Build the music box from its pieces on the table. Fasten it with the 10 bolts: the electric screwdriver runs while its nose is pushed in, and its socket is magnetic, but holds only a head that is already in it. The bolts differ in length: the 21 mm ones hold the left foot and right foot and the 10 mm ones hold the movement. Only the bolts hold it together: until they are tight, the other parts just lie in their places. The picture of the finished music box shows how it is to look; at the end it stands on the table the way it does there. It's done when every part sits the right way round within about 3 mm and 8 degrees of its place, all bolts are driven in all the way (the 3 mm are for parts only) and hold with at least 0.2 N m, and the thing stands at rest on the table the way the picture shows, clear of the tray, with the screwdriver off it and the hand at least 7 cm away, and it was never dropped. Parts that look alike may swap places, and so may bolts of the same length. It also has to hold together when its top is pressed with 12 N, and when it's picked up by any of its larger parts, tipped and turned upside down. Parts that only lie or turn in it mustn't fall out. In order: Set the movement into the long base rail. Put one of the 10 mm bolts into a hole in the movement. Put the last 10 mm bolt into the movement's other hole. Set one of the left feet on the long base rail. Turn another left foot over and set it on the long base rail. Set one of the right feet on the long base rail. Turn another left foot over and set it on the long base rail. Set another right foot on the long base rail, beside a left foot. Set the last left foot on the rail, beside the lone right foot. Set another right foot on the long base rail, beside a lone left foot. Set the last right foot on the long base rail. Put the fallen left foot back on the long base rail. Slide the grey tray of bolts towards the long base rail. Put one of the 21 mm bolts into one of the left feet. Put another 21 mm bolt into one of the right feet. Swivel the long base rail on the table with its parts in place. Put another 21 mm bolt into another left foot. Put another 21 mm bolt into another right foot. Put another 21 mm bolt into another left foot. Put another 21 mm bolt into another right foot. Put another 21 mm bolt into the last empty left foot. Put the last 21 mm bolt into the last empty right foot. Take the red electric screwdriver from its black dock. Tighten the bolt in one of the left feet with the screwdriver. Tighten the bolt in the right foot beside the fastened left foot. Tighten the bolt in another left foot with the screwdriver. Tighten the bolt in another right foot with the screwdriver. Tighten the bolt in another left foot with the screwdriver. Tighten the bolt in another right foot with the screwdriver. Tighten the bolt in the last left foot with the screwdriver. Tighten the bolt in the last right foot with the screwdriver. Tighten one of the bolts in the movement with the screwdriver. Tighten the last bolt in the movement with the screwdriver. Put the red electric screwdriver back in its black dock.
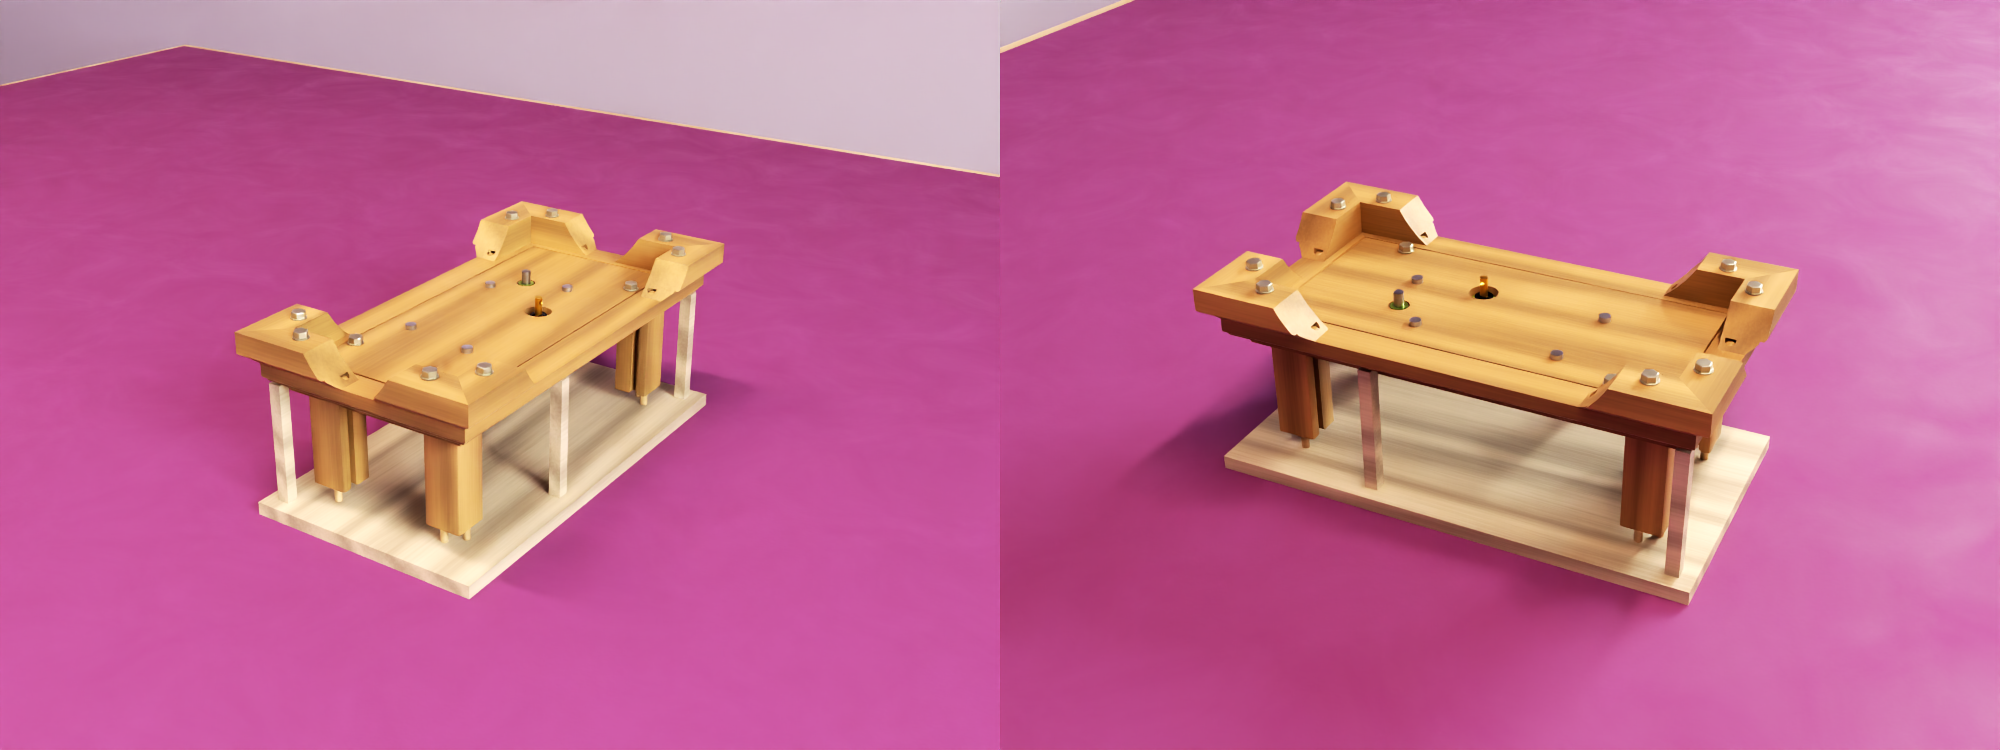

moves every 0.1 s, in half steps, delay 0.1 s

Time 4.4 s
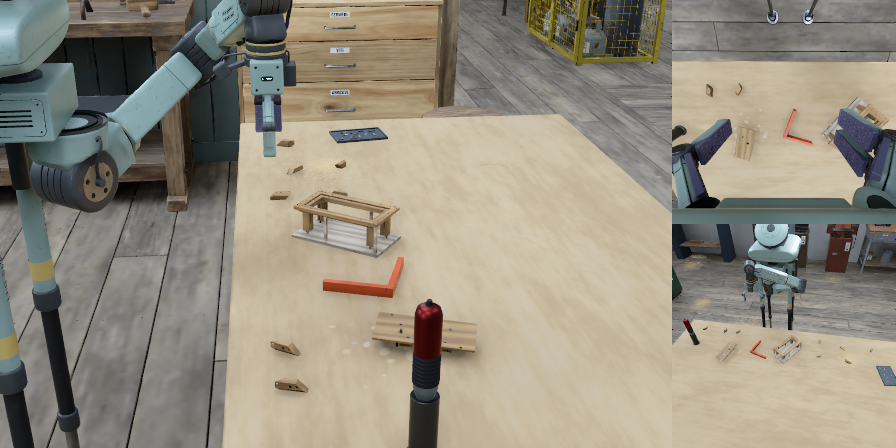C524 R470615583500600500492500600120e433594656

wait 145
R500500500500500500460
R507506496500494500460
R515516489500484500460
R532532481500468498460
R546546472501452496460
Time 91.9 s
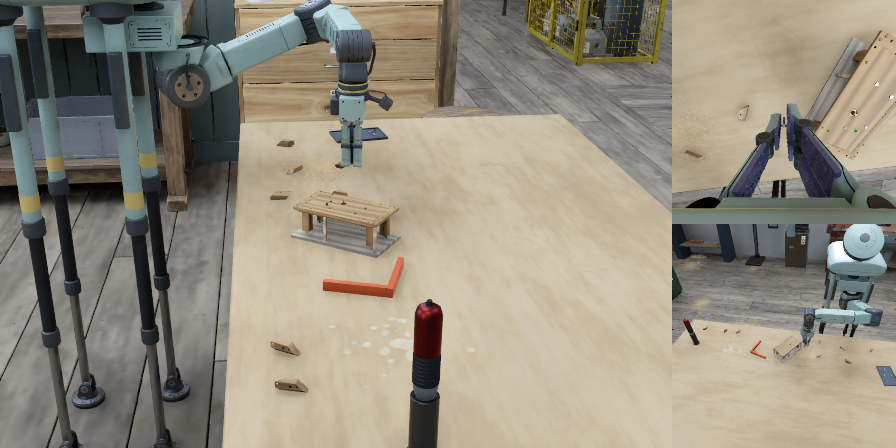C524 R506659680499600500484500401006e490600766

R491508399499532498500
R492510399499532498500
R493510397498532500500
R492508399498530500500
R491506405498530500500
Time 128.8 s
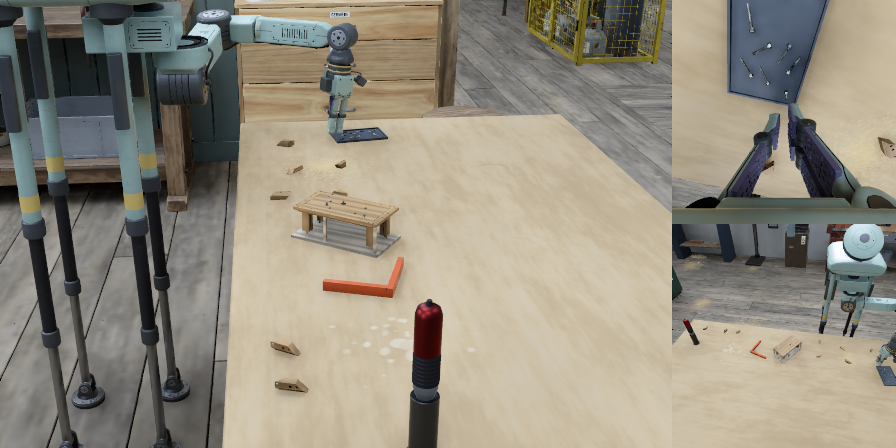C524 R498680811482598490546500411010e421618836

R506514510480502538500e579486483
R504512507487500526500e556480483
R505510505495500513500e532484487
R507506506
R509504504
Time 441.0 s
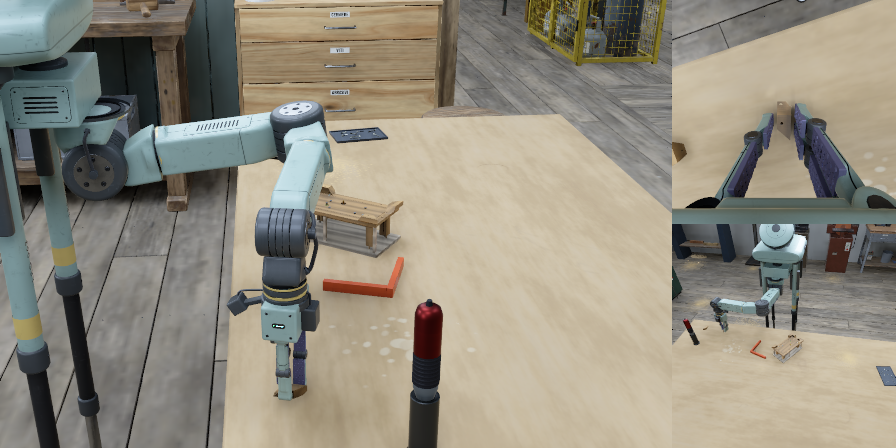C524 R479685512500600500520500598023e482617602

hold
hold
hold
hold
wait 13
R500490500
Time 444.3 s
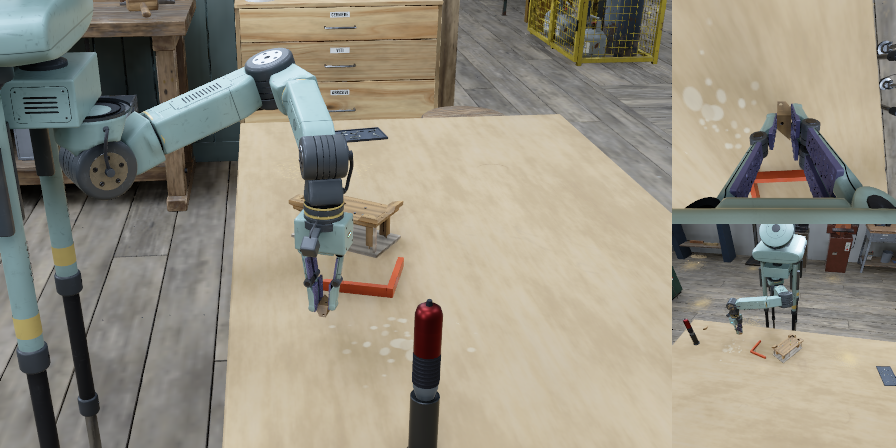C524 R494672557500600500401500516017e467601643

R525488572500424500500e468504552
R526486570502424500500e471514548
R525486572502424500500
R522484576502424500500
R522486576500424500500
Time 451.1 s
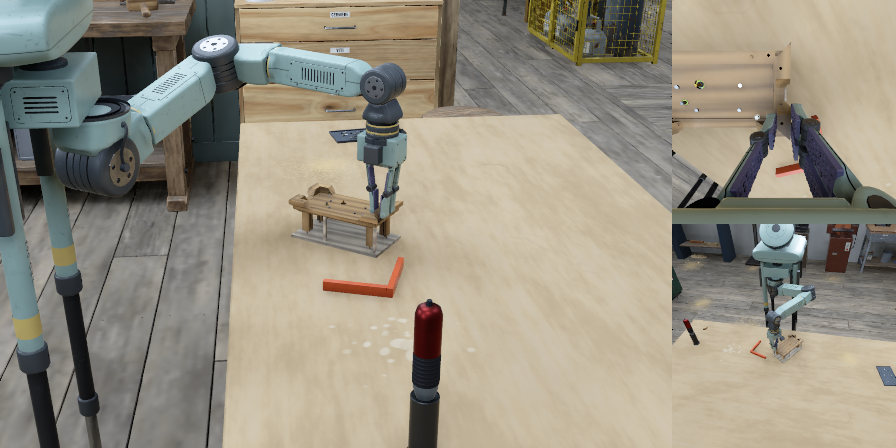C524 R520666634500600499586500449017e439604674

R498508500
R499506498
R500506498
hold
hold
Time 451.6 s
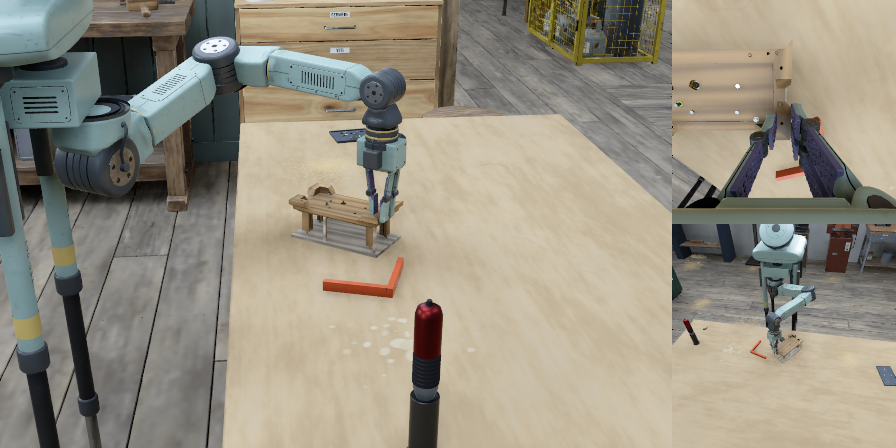C524 R520667634500600500586500449017e439604674

R500504500
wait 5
R502502500500500500515
R502502500500500500508
hold
hold
hold
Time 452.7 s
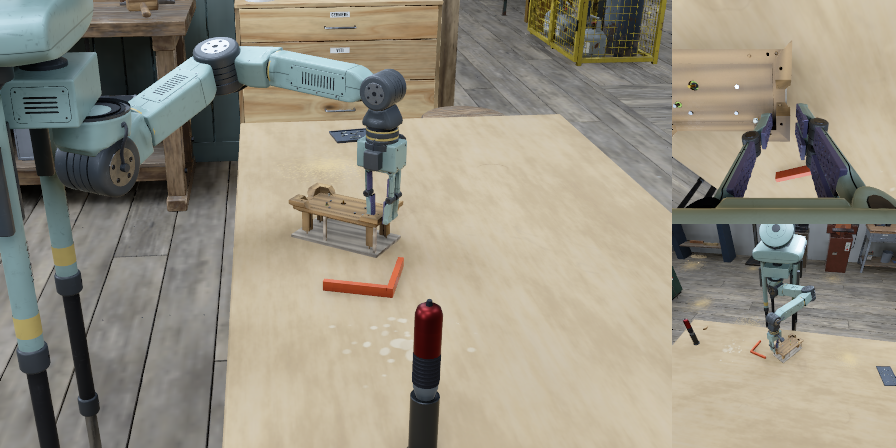C524 R520668634500600500586500449032e439604674

hold
hold
hold
hold
hold
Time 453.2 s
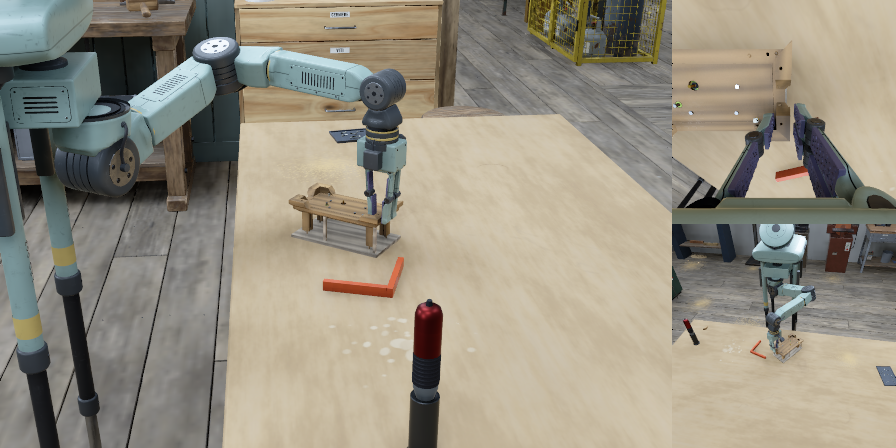C524 R520668634500600500586500449025e439604674

hold
R500492500
R500482500
R500472500
R500472500
R500480500
R500492500
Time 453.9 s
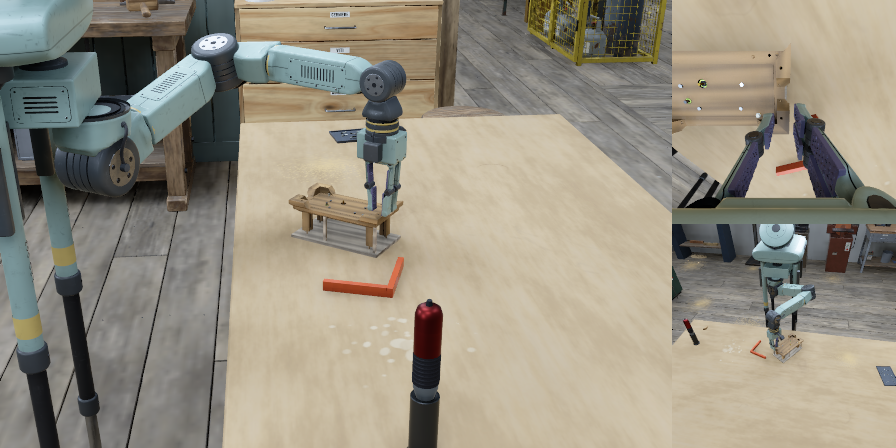C524 R520662634500600500586500449025e439602673

hold
hold
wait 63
R500494502
R500482502
R500474502
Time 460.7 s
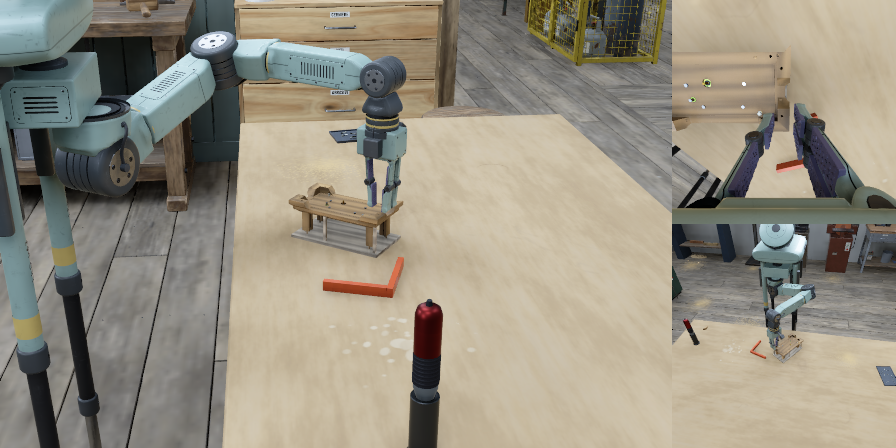C524 R520660634500600500586500449025e438601673

R498472501
R498480501
hold
hold
hold
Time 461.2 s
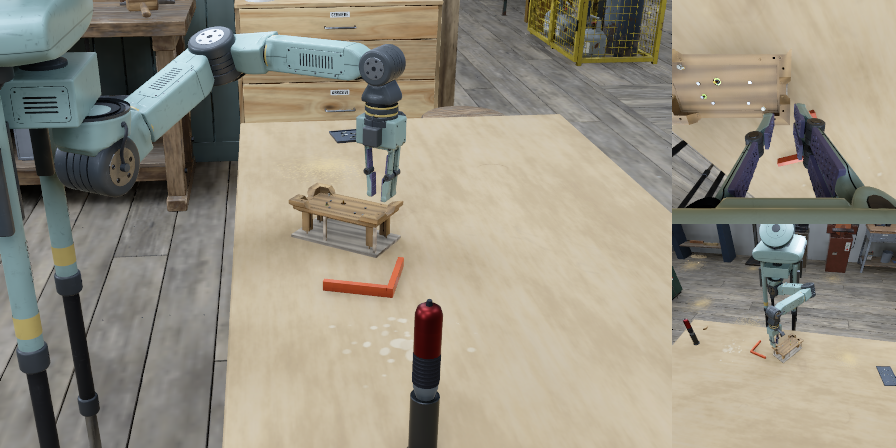C524 R520656634500600500586500449025e438599673

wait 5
B502495500
B506487500
B510477500
B513469499
B514466499
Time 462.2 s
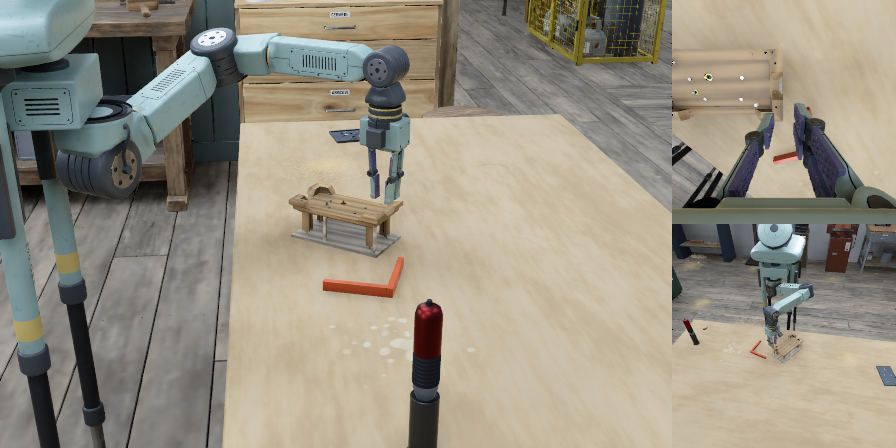C524 R523656628500600500586500449025e442599665

B514466500
B512471500
B509479500
B505489500
hold
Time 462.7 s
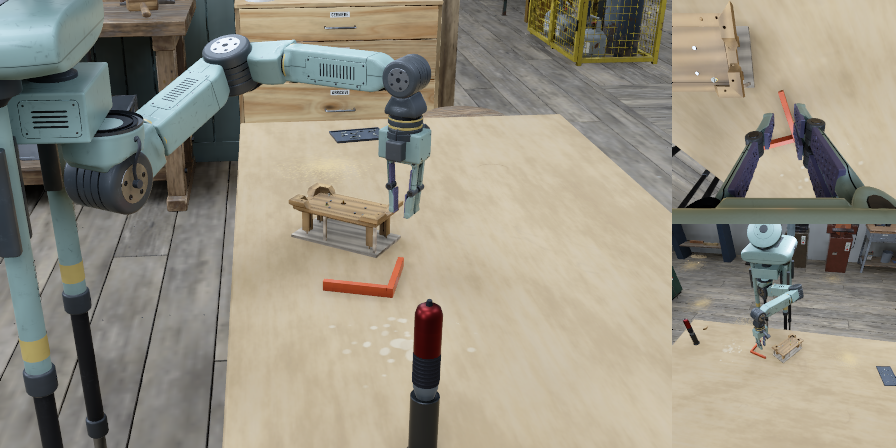C524 R530656613500600500586500448025e448599652

hold
hold
hold
hold
hold
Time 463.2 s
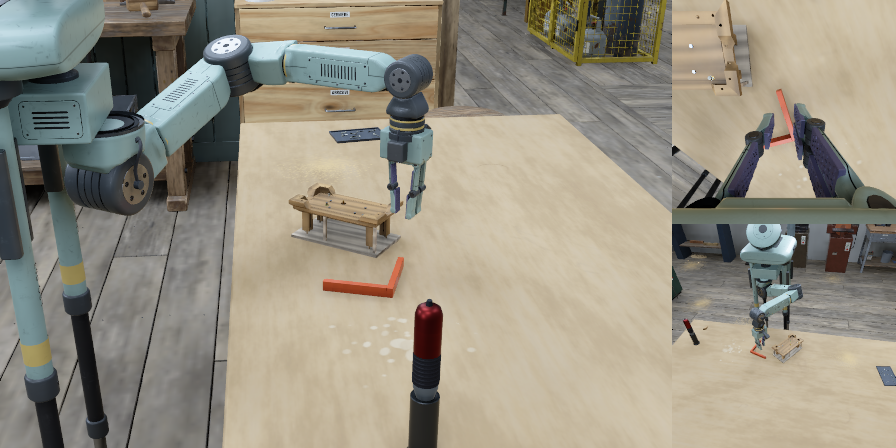C524 R530656614500600500586500448025e448599652

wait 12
R500500498500500500505
R497502489500502500500
R491504477500506500500
R481506454500512500500
R473508433500518500500
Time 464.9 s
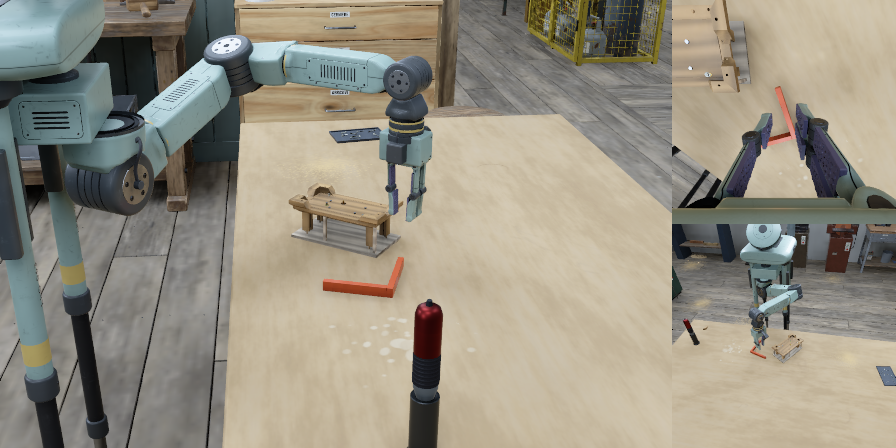C524 R529657610500600500584500446030e449599652

R467510417500522500500
R464510413500524500500
R463510408500524500500
R464512404500524500500
R466512407500524502500
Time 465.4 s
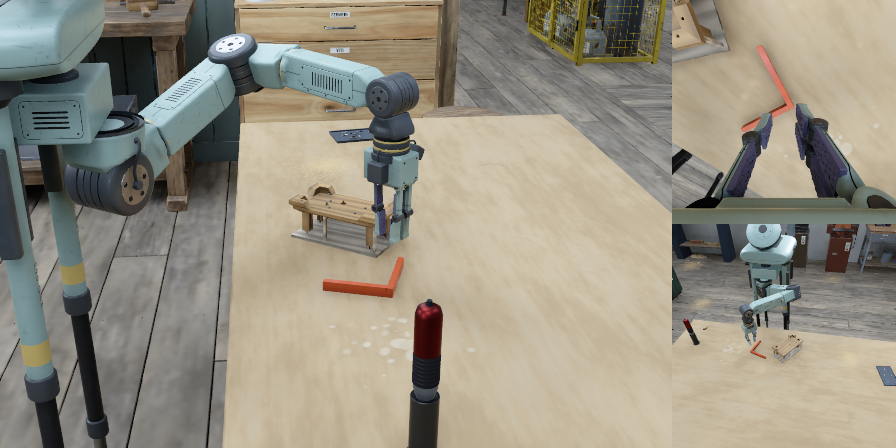C524 R520659588500600500571500430030e453597648

R464512406498524501500
R462510404498526501500e544520474
R462510406500524500500e551538471
R464510406500524500500
R464510406500524500500
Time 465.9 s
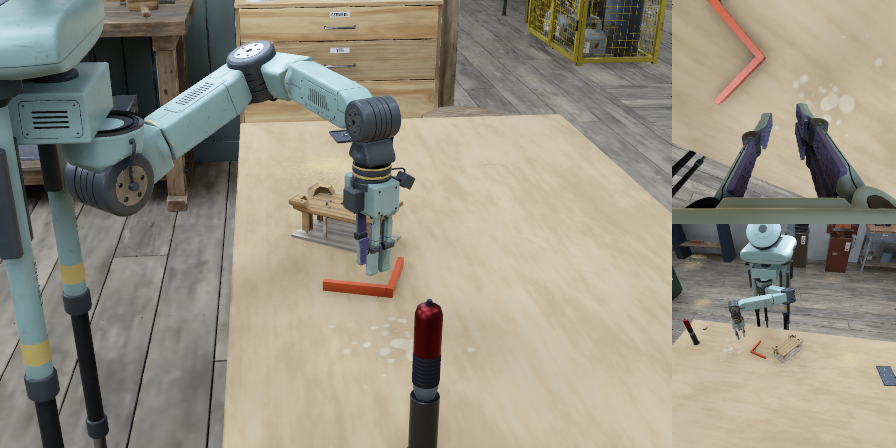C524 R510662563500600501554500416030e465602640

R464508406498524500500
R463510410498524501500
R465512411500524502500
R466514407500524500500e548508434
R468512407498524500500
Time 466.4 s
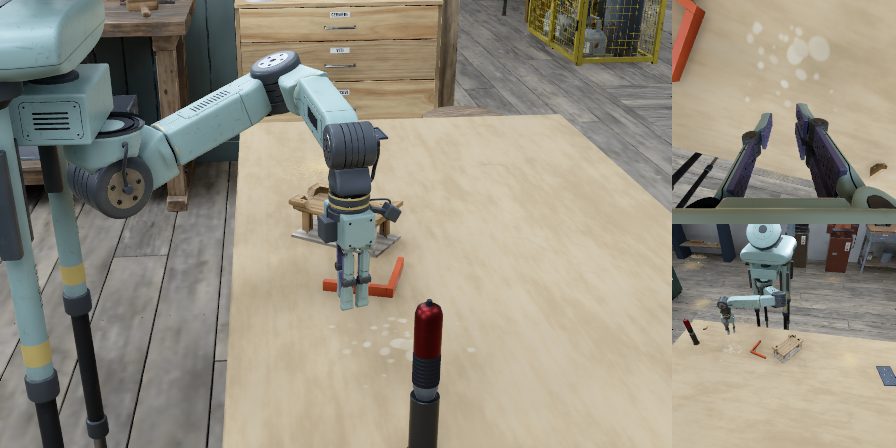C524 R500665539500600501535501406030e476602624

R467512409498524500500
R468514407500524500500
R464516404500524500500
R458516403498526500500
R459514407498524500500
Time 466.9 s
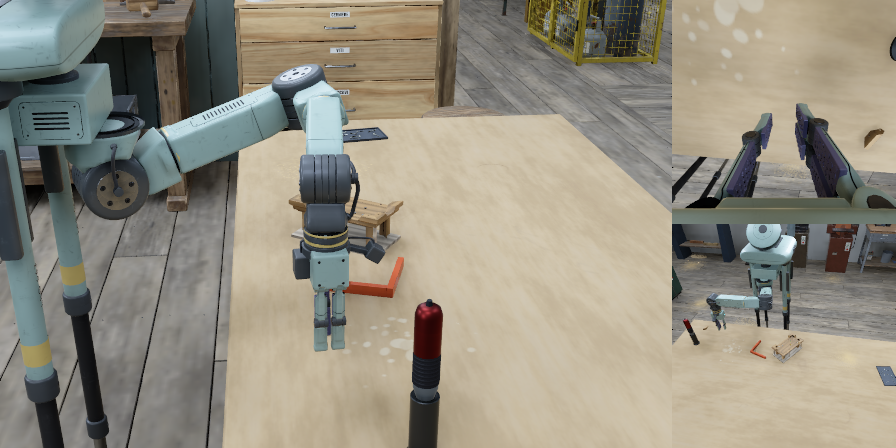C524 R491669515500600501513501401030e486603602

R462510412498524500500
R462508412498524500500
R462510412500524500500
R463510410500524500500e509518407
R467508411498522500500
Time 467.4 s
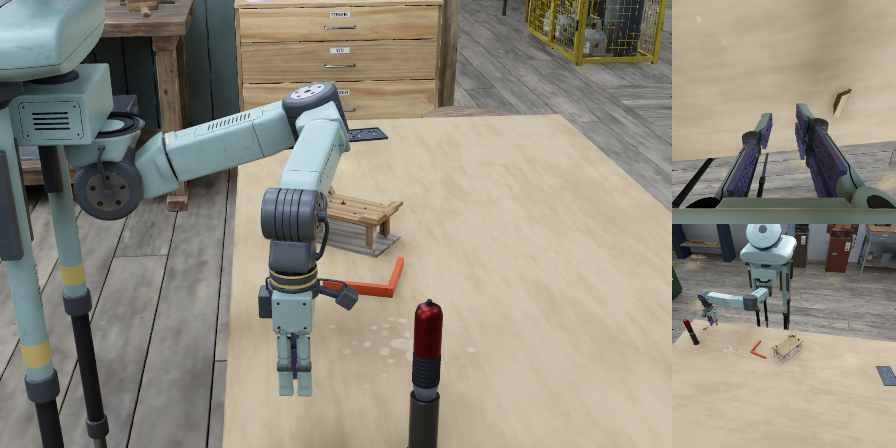C524 R481672491500600501491501400030e490606578

R471508418498520500500
R478506439498516500500
R484504459498512500500
R490502481
hold
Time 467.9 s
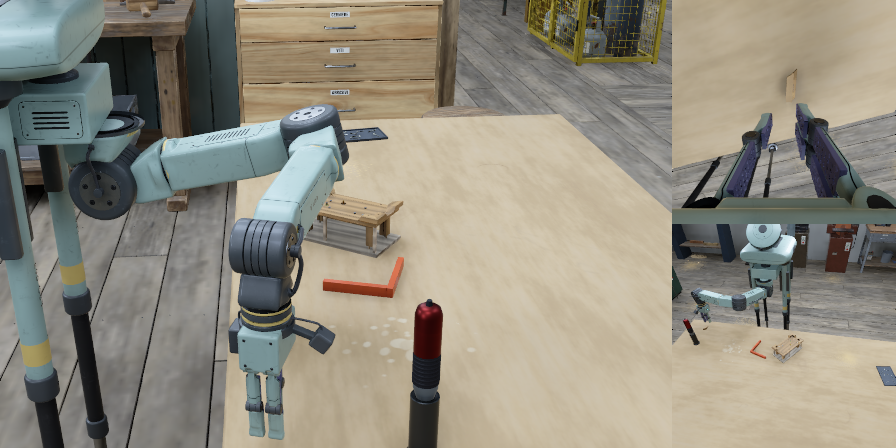C524 R474673475500600500476500403030e489608564

hold
hold
hold
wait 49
R502500499500500500495
R505504495
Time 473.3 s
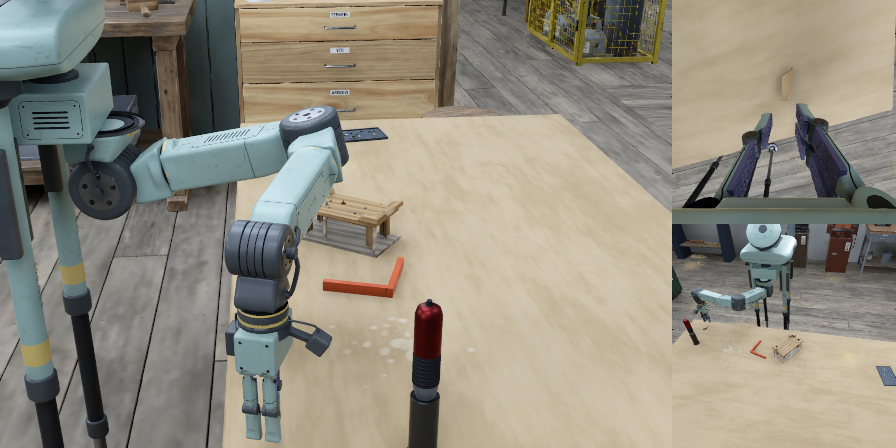C524 R474673474500600500476500403029e489608564

R512512493500502500500
R521520491500504500500
R527524490500506500500
R531526491500506500500
R531528491500504500500
